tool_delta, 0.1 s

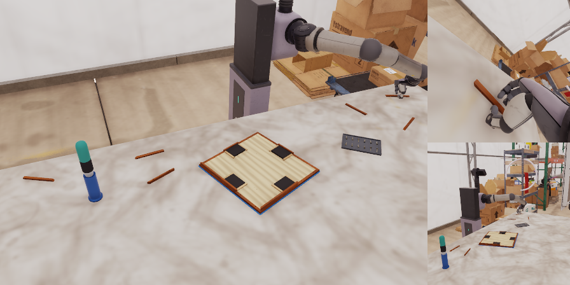R 869 911 1535, 0 100 1, 7 -1 100, 10, tips 14 24 90, 14 56 91, 5 37 62, -9 34 55. Base. Camera 914, 0 61 79, 100 0 0

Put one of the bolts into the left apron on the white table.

R500500497500500500501t500500500i500499500m500500500r500500500 B500500500
